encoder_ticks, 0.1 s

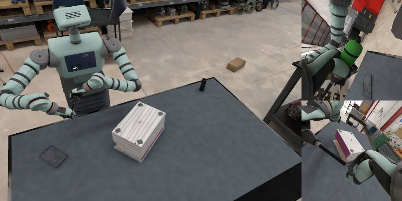R joints 62 57 -34 98 130 -95 12, 480 -155 296, -19 7 -98, 36 93 0, 0, tips 15 34 89, 16 45 91, 6 38 53. L joints 54 23 -45 121 91 -75 -2, 321 -107 261, 14 -39 -91, 30 89 -34, 0, tips 13 -35 103, 17 -40 103, 4 -38 102. Torso joints 267. Base. Camera 1314 -112 1151, -64 34 -69, 42 90 5
2750,2693,1657,3160,3531,963,2187,0,15,34,89,16,45,91,6,38,53,2668,2311,1531,3427,3080,1193,2022,0,13,-35,103,17,-40,103,4,-38,102,267,0,0,2048

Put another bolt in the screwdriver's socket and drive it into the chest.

2743,2688,1668,3169,3529,954,2200,0,16,39,87,17,40,88,6,38,53,2671,2312,1532,3429,3081,1192,2027,0,19,-53,95,15,-19,91,4,-36,101,266,0,0,2048
